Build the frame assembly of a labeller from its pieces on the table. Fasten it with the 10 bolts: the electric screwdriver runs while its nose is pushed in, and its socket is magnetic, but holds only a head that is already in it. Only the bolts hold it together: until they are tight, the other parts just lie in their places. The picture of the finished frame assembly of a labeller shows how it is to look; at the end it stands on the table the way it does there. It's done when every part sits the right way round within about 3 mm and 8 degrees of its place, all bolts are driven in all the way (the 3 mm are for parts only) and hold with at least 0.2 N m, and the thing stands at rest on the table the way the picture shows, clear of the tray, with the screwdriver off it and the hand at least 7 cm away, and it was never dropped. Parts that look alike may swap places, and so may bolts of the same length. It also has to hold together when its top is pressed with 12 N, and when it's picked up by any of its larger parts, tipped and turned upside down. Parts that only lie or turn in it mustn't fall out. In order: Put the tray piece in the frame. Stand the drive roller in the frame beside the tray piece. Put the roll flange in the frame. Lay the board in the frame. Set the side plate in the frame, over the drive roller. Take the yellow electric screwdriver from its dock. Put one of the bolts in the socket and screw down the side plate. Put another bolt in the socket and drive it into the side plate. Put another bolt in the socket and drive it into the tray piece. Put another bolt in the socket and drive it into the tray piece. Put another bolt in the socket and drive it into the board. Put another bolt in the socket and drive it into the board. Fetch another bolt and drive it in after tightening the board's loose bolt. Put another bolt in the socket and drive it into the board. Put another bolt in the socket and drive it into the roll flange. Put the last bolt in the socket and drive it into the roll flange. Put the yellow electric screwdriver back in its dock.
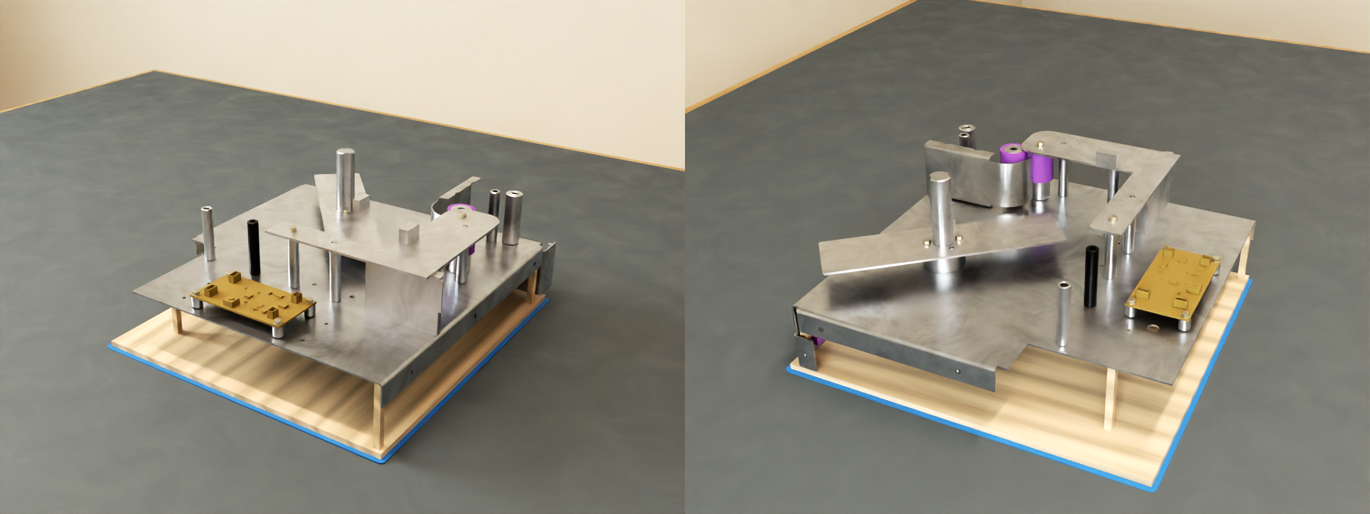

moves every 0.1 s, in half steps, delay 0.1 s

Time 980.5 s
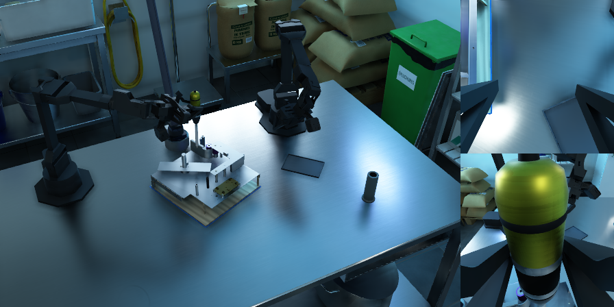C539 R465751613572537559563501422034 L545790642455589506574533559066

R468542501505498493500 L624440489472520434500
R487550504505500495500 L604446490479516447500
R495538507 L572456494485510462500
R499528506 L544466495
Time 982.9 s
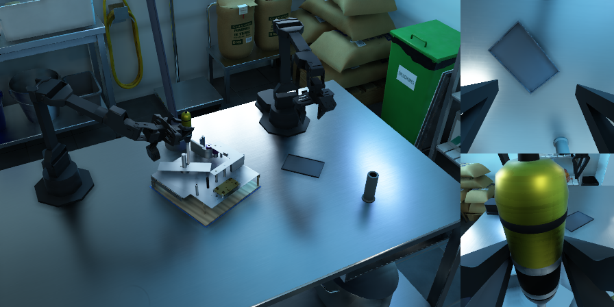C539 R460767613571535561564502423034 L566782641493600498589507546066

R499490506
R499492506
R499490506
hold
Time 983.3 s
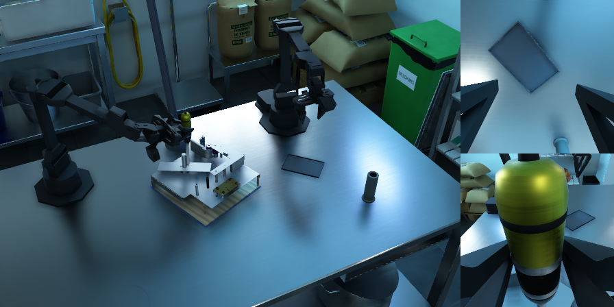C539 R460768614571535561564503424034 L566782641493600498589507546066

hold
R503484504
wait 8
R501484504
hold
R499486504
R499488504
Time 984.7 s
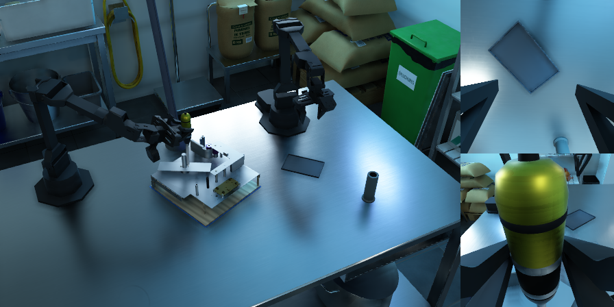C539 R459768614571535561564503423034 L566782641493600498589507546066

R501488504
R501488504
R500490502
R500492502
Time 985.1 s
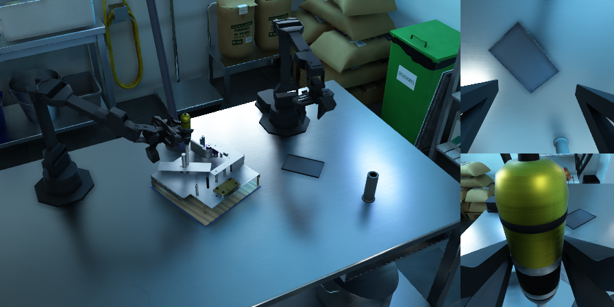C539 R459769615571535561564502424034 L566782641493600498589507546066

R502492502
R502494502
R502494500
R502492500
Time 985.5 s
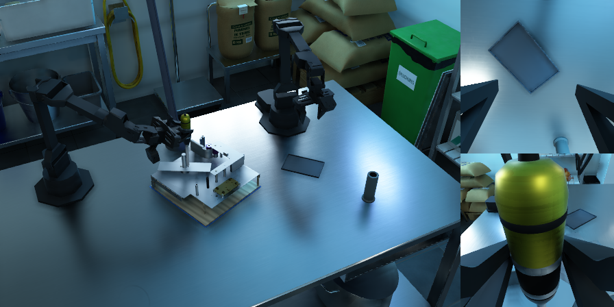C539 R459770615571534561565502424034 L566782641493600498589507546066

hold
R502490500
hold
hold
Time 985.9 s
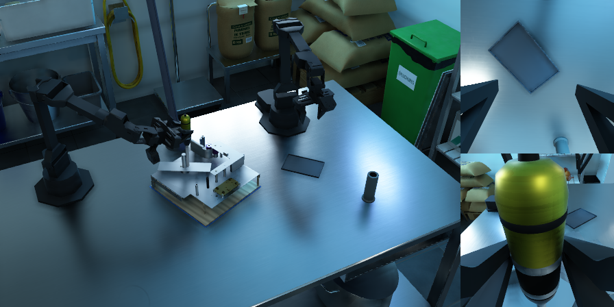C539 R459771615571534561565502424034 L566782641493600498589507546066

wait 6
R502492500
R502496500502500498500
R502504500500500500500
R500510500
R500514500
R500516500498500502500
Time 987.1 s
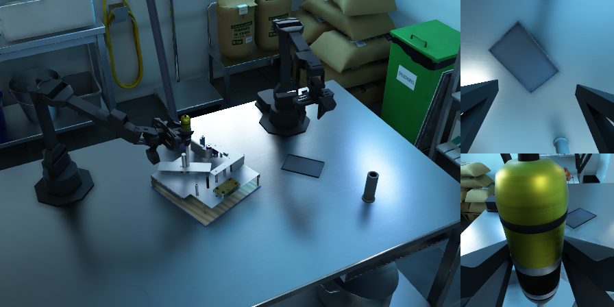C539 R459771615571534561564502424034 L566782641493600498589507546066

hold
R500514500
hold
hold
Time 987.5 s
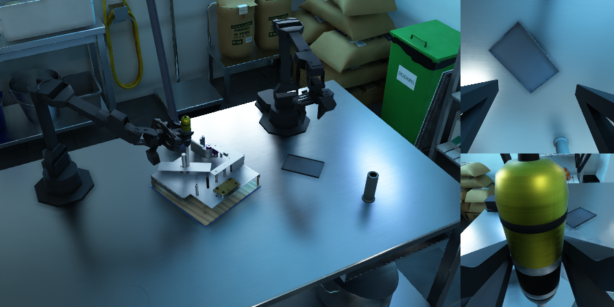C539 R459772615571534561564503423034 L566782641493600498589507546066

hold
hold
hold
hold
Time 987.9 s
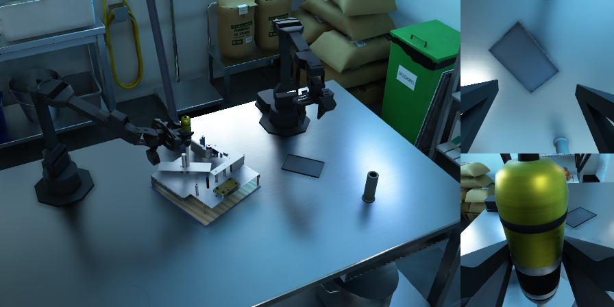C539 R459772615571534561564503423034 L566782641493600498589507546066

R498514500
hold
hold
R500514500
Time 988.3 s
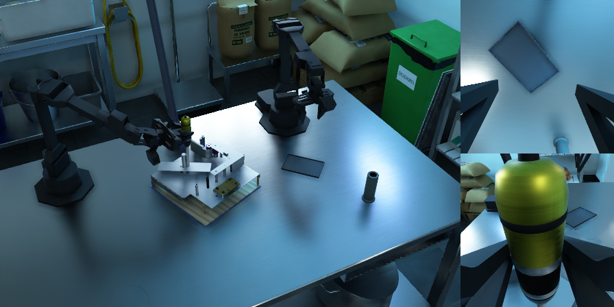C539 R459772615571534561564503423034 L566782641493600498589507546066

hold
hold
hold
hold
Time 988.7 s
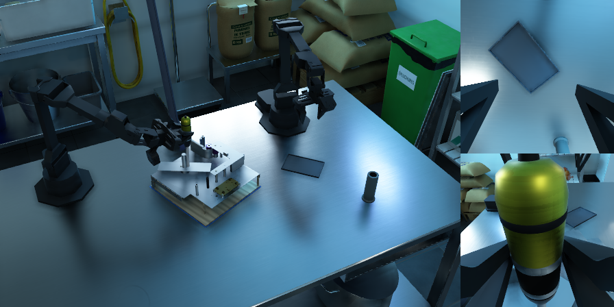C539 R459772615571534561564503423034 L566782641493600498589507546066

hold
hold
hold
hold
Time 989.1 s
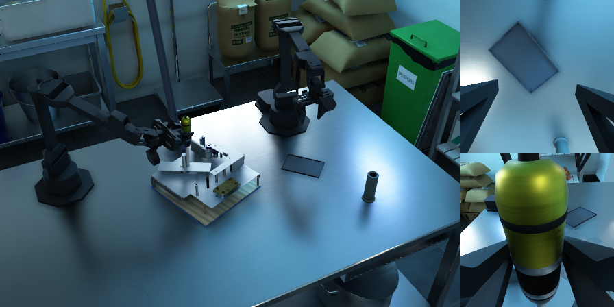C539 R459772615571534561564503423034 L566782641493600498589507546066

R500514500
hold
hold
hold
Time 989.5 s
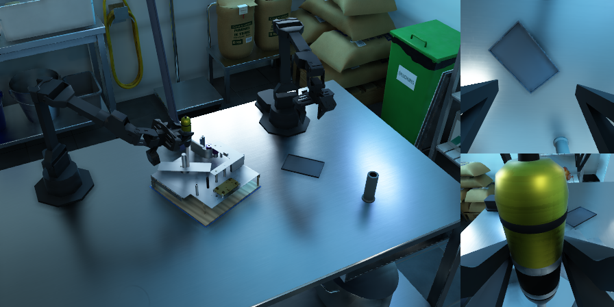C539 R459772615571534561564503423034 L566782641493600498589507546066

R498514500
hold
hold
hold
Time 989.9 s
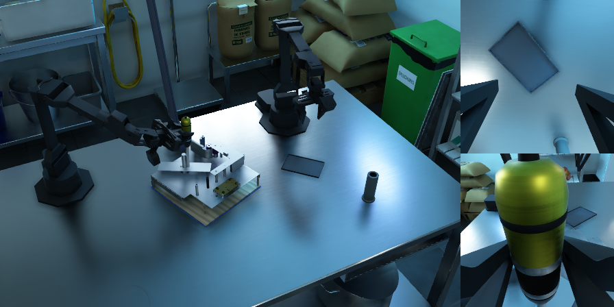C539 R459772615571534561564503423034 L566782641493600498589507546066

hold
hold
hold
hold
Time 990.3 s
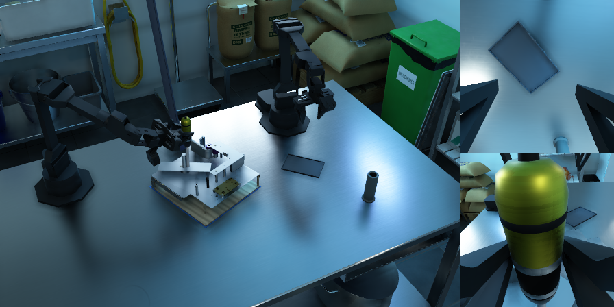C539 R459772615571534561564503423034 L566782641493600498589507546066

hold
hold
hold
hold
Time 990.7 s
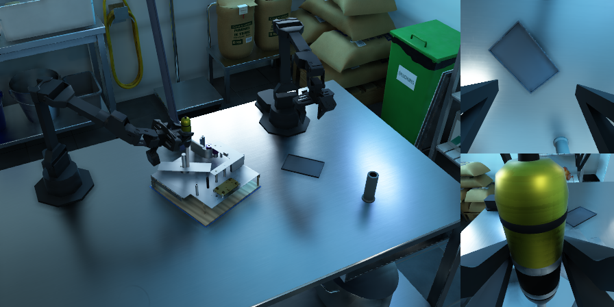C539 R459772615571534561564503423034 L566782641493600498589507546066

hold
hold
hold
hold
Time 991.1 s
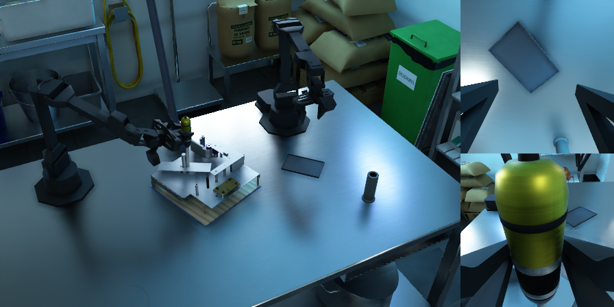C539 R459772615571534561564503423034 L566782641493600498589507546066

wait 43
R500508500498498500500 L499492496
R500480500497498496500 L489490482495492507500
R500452502498498490500 L476490464492484514500
R500440502 L459488438490474524500
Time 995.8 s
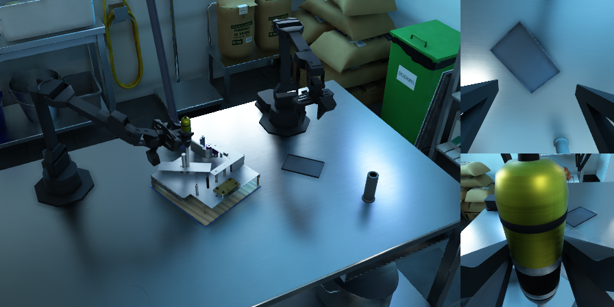C539 R459772615571534561564503424034 L565782639490599497587510549066

R501438504496500489500 L446484420489468532500
R502424502 L430480400489458544500
R502410502 L418474386493450552500
R504400501496500489500 L410468377496444560500
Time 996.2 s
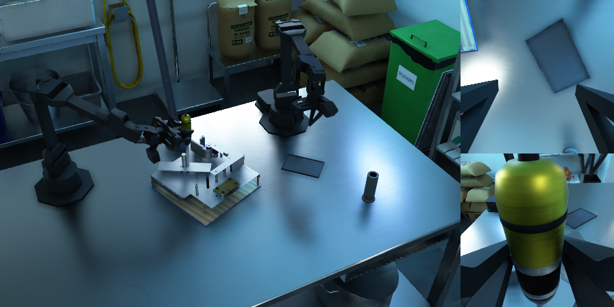C539 R460768615571535561564503424034 L555781626471595490569528566066

R506394501494500489500 L408462374501442565500
R513394496494502491500 L408456376506442570500
R524400488494504491500 L411450379510442571500
R544416474497510492500 L415444383514444573500
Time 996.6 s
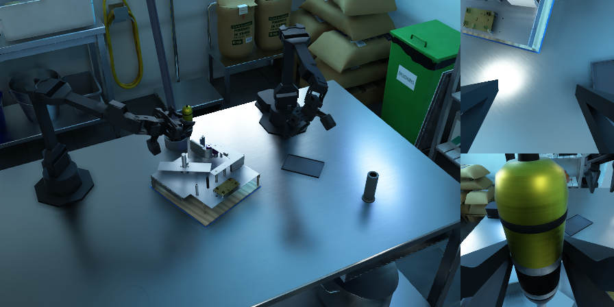C539 R462759613572536559563502422034 L541777608444580480529542586066

R564436459497516494500 L420440386519446574500
R589462440499522496500 L428438386523450575500
R605470425499528494500 L435436389527454577500
R615476415498530490500 L444434396529458574500
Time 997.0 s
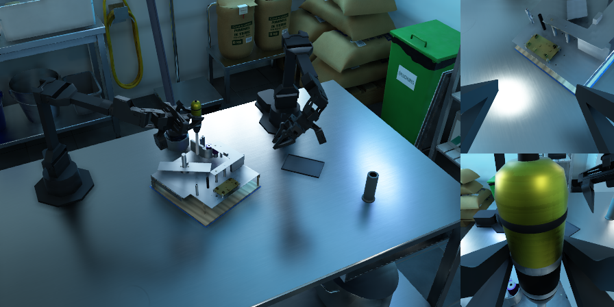C539 R474754606577537552555502417034 L530770590423557470486531594066

R619482413498532488500 L452434407528464570500
R619494413497532484500 L463438423525470563500
R615506413499532484500 L472444440519478552500
R607526415499530484500 L481456459512484536500
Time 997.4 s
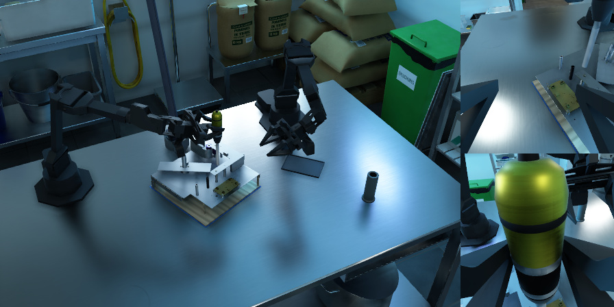C539 R493758593586535538541500409034 L523763578413534463462504592066

R597544415502528486500 L487464474506490521500
R584556419500526490500 L494470489500496510500
R572560425501526492500 L498470500494500503500
R558546437501522492500
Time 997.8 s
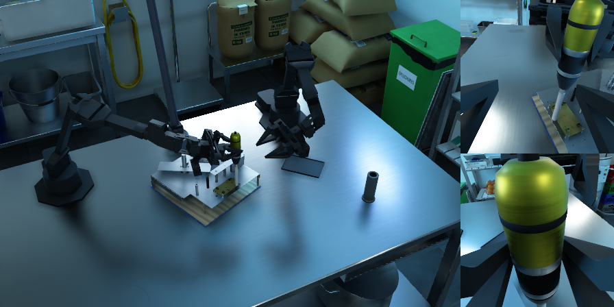C539 R507772581591533526528499404034 L522761575412528461459497591066

R545528452499518492500 L499474504
R531504466
R519482479498508490500
R508460488
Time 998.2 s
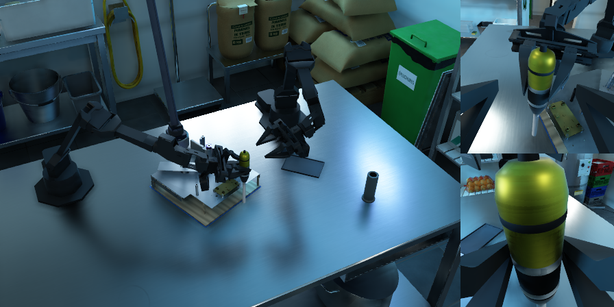C539 R512781575592534519521499402034 L522761575412528461459497591066

R501446496
R500444500
R500442500498500490500
hold
